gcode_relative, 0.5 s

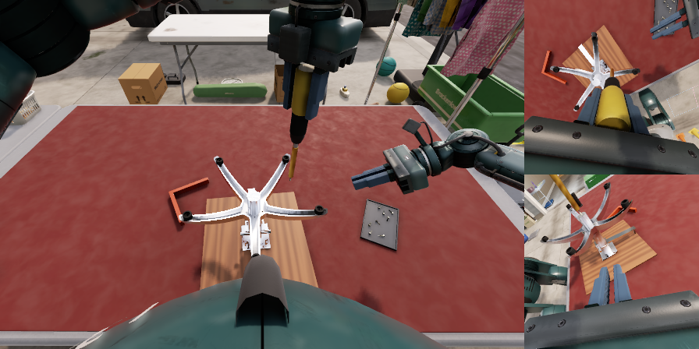R 456 -223 200, 2 86 -50, 97 -14 -22, 9. L 437 -61 408, -2 2 -100, -70 -71 0, 34. Base. Head 0 47. Camera 109 0 599, 68 0 -73, 0 -100 0

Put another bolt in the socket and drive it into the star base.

T1 G91 G1 X3.1 Y-72.9 Z-57.2 A-28.5 B9.0 C-16.8 S9.3
T2 G91 G1 X-31.6 Y44.8 Z-0.1 A0.0 B0.0 C33.1 S0.0
